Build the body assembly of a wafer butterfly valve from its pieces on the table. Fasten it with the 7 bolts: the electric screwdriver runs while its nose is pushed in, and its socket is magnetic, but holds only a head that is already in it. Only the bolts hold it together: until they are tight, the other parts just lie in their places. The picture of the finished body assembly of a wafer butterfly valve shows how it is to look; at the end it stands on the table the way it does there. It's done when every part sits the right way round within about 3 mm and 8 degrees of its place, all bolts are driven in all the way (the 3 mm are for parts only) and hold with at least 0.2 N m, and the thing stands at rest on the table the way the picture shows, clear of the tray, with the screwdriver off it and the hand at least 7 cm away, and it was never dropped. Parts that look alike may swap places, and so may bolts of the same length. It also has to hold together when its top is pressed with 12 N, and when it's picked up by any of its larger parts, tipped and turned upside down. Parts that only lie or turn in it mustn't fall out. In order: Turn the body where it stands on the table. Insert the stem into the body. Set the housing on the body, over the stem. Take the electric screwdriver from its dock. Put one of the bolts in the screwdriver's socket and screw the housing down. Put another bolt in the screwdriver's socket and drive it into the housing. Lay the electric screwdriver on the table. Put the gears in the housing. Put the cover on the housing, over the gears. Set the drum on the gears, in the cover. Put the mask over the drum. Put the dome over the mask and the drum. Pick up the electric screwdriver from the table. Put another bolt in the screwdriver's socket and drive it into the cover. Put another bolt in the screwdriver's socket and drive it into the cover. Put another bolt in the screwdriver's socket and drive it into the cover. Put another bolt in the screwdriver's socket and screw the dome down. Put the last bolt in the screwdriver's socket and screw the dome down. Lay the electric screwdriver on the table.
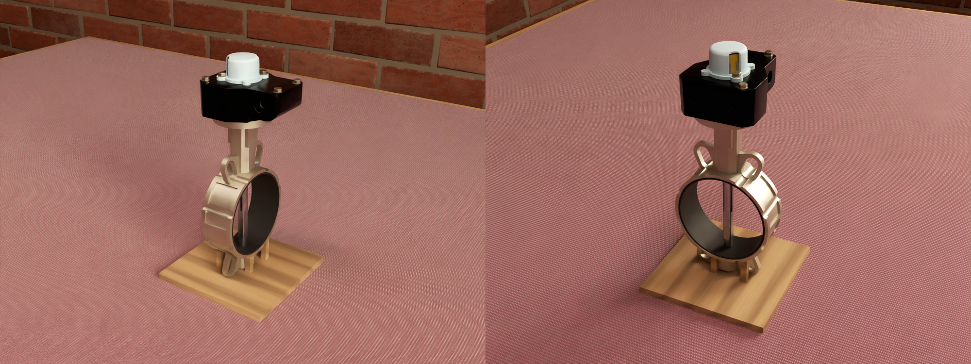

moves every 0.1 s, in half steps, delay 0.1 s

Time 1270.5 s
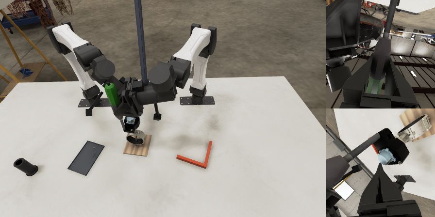C549 R471617354571564470448576540000 L458601341401517500499495400030

hold
hold
hold
L520624518
hold
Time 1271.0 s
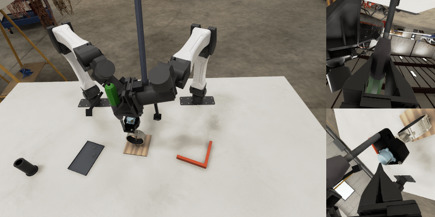C549 R471617354571564470448576540000 L458601341401517500499495400030

hold
hold
L519624517
L519628517548490467500
L518634515550492468500
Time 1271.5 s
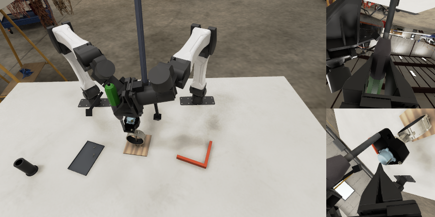C549 R471617354571564470448576540000 L458602341401517500499495400030

L518640515
L518644515
L518646515
hold
hold
L518646515552492466500
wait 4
L514616508542496473500
L509572499531500482500
L504534495517502490500
L499498494503506498500
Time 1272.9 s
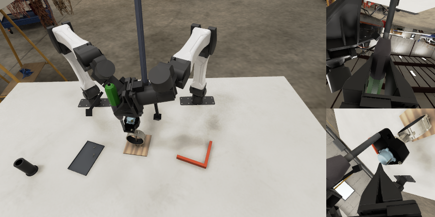C549 R471617354571564470448576540000 L458601341401516500500495400030

L497470495491508505500
L495442499478510513500
L495416503467512519500
L495390508459514525500
L496372509452514529500
L497354514445516533500
L497348514443516534500
L498348515
L497354514448516531500
L496364512455514527500
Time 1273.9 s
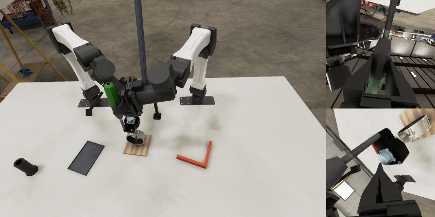C549 R471617354571564470448576540000 L458599341401516501498494400030

L496374509462512523500
L497382507471510517500
L500412504483508510500
L502446503498504501500
L504460502503504498500
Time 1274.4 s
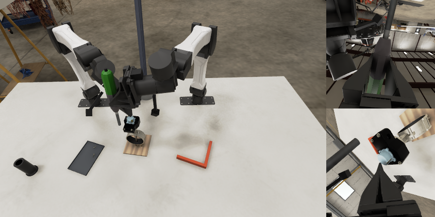C549 R471617354571564470448576540000 L458589341401511502497486401030

L502456499
L502444499
L502430499
L503428501
hold
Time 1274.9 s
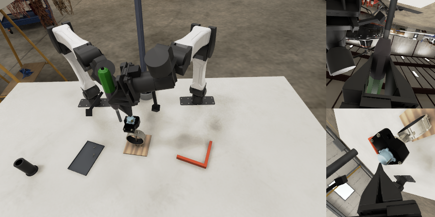C549 R471617354571564470448576540000 L458586341401515503496494400030

L503452501486502508500
hold
hold
hold
hold
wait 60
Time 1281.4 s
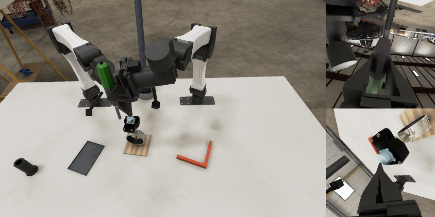C549 R471617354571564470448576540000 L458583341401515502497493400030

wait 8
R467572527526504524500 L502466499
R469544523519502517500 L508464498488498507500
R470512520513500511500 L513462499490494506500
R474480515505498504500 L521460499490488506500
R475456513502498499500 L527458498491484505500
R470456509505502497500 L529460494491480505500
R469458502509510495500 L532460490490478503500
R467468496514516496500 L531458489490476503500
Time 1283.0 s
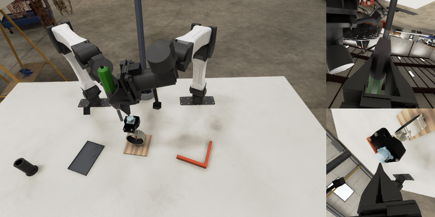C549 R468615354570565471448574542000 L459585339402518497502496400030

R464480494520522498500 L531458486490474503500
R451484485523532500500 L537468480491466501500
R442490474524542502514 L546476472495458499500
R442502469529548501511 L556482464496452498500
R446516467533550501500 L563482460495446496500
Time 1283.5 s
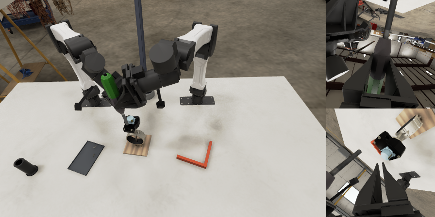C549 R463611352568566468454572551009 L462588336404522485515498401030

R448528468536552502500 L570480461495444496500
R450532471538552501500 L575480462495442496500
R451532473537552499500 L581476468495440496500
R452532475536554497500 L588472471493440497500
R454532474536554497500 L592468478492440498500
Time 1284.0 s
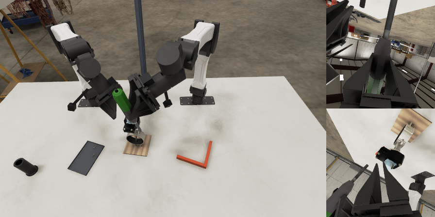C549 R455614346559572463472561574011 L473595329415533459544502410030

R454532474536554497500 L597464484490440499500
R457532475535554496500 L602460491487438498500
R456532477533556497500 L607454496486438499500
R456534482533556497500 L614446504482438501500
R458532483533556497500 L619438513479436503500
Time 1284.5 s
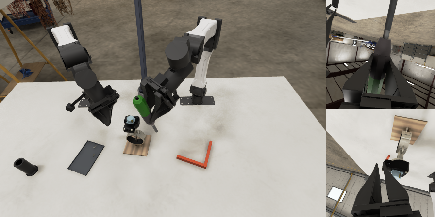C549 R449620342550578462495546589011 L487599328434541437569500428030

R458532481532556495500 L624430521475436505500
R458532481530556496500 L626424532474438506500
R459532482530558496500 L628418542470438509500
R460532487530558496500 L630416550469440511500
R461532489530558496500 L629418560468440512500
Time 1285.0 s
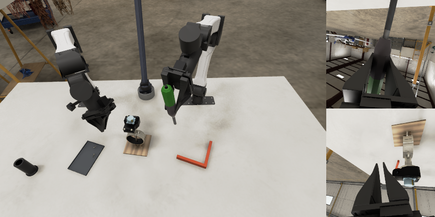C549 R443626339541583462522531592011 L506594334459538417588494453030

R461532489528558497500 L629420568466442513500
R461534489528558497500 L626426574465444516500
R462534490528558497500 L621432574465446516500
R462534490528558497500 L610438572466450518500
R463534492527558498500 L597444565468456517500
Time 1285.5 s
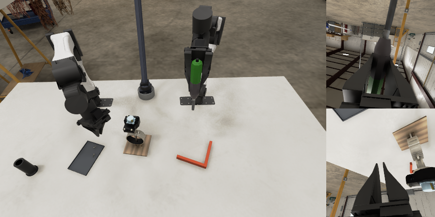C549 R437632337533588465549517586011 L526587348483526405598494480030

R463534492527558498500 L577450552471464515500
R464534494525558499500 L561458540475472513500
R464534494526560501500 L547462528479478512500
R463536492526560501500 L535466519481482511500
R464536494526560501500 L525468511
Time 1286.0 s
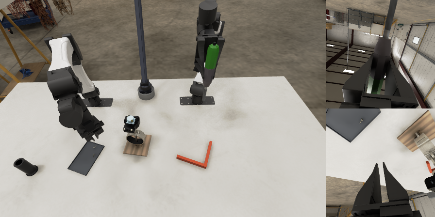C549 R432638336524592469571505570011 L537584358497517401600496496030

R464536494526560501500 L517464506482490509500
R462538495524560502500 L508454502480496510500
R463538496524560502500 L502444499476500510500
R463540496524560505500 L501442497
R462542499524560505500
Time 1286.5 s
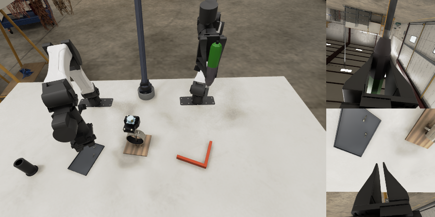C549 R426645335516596475589497545011 L539583359500516401600497499030

R463552508527560507500
R462560514528560509500
R463564504523560507500
R465568493519558508500
R465576493519556508500
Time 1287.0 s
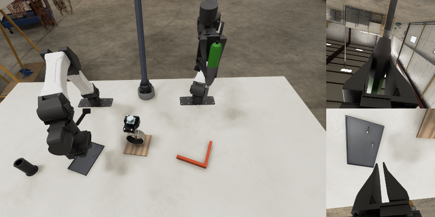C549 R421652335508598484598495517011 L539583359499516401600497499030

R466584497519550508500
R472590500516540507500
R479590503
R486582504508518505500
R491572501
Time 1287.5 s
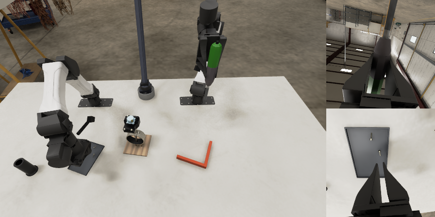C549 R417664336502600492600497494011 L539583359499516401600497499030

R492560498502508503500
R493550497
R492540498
R495530499
R499512498500502500500
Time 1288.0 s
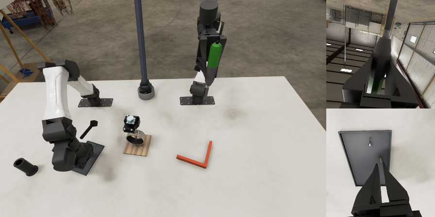C549 R417671336502600493600498492011 L539583359499516401600497499030

R502500496499500498500
R503498498499500498500
R503498498
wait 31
R497510499502504499500
R494526501504508500500
R492532502
R494536501
R495538503
R495540503
R495536503
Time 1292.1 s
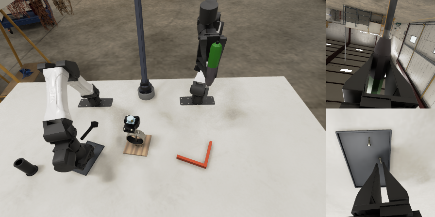C549 R417672336502600492600497491011 L539583359499516401600497499030

R495534503504506500500
R495530503
hold
R497516502503504501500
R500502500500500500500
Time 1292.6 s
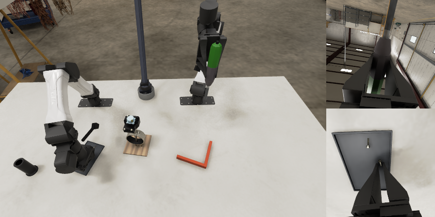C549 R417674336502600493600497491011 L539583359499516401600497499030

R500498500
R500498500
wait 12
R500502500
R500502500500500500497
R500502500500500500504
R500502500500500500504
R500502500500500500504
R500502500500500500504
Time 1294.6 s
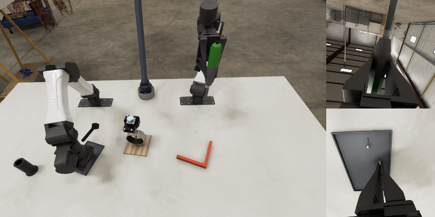C549 R417674336502600492600497491003 L539583359499516401600497499030

R500502500500500500504
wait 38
L499440498
R500500500 L488428491472506507500
R501496497 L472414484470514504500
L452416470471524499500
L434422460473532493500
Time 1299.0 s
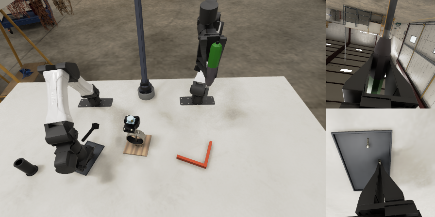C549 R417674336502600493600497491002 L538584358498517401600497498030

L414434446477540488500
R501496497497500499500 L403446439479544485500
L395454437480548482500
L391456439480550482500
L388454441478550483500
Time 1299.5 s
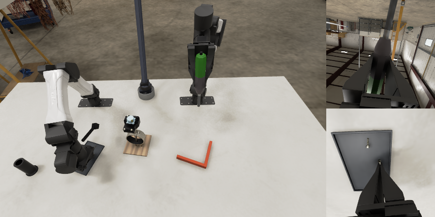C549 R417674336502600493600497491002 L527588351482523404597487479030

L389448447475552485500
L388444453471552487500
L388442457469554488500
L386442465468556489500
L386442473467556492500
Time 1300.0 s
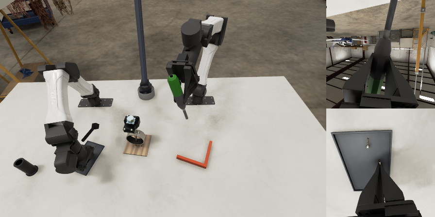C549 R417674336502600492600497491002 L510597342462534414584475452030

L385438480465558493500
L385434487463558496500
L386428493461558498500
L389424501459560501500
L391420509458560504500
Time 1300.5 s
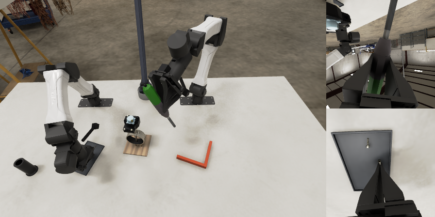C549 R417674336502600492600497491002 L494603341443541429563466430030

R501494497 L394416517455560506500
R499474498 L399410526454560509500
R499448498497500499500 L400406532452560510500
R498424501495498499500 L406400538452560513500
R499402498493494500500 L410398544453560514500
